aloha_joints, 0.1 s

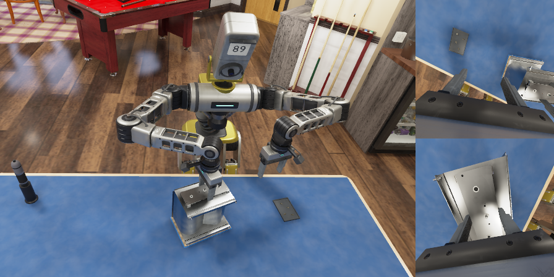R joints 97 34 -90 103 -84 92 -40, 429 -110 961, 1 1 -100, -95 -32 -1, 59. L joints 113 38 -97 106 -71 92 -97, 405 130 1022, 0 -1 -100, 27 -96 1, 76. Torso joints 368. Base. Camera 1084 -290 1759, -75 18 -63, 15 98 11
[1.969, 0.662, -1.696, 1.857, -1.236, 1.598, -1.686, 0.69, 1.693, 0.601, -1.568, 1.800, -1.460, 1.607, -0.697, 0.54, 0.368, 0.000, 0.000, 0.000]

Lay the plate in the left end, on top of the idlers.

[1.969, 0.662, -1.696, 1.857, -1.236, 1.598, -1.686, 0.69, 1.691, 0.601, -1.570, 1.801, -1.462, 1.605, -0.697, 0.45, 0.368, 0.000, 0.000, 0.000]
